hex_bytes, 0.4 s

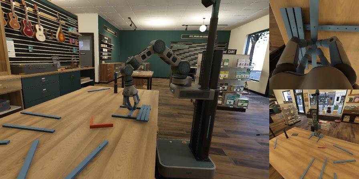R -2 339 956, 19 98 -6, -55 15 82, 22, tips 0 -20 156, 21 0 155, 0 21 156, -20 0 156. Base. Camera 398, 1 21 98, 100 -4 0

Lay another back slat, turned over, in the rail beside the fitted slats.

7BB7DF8247E97F5805F53800800800800800800800800800800800800800800800
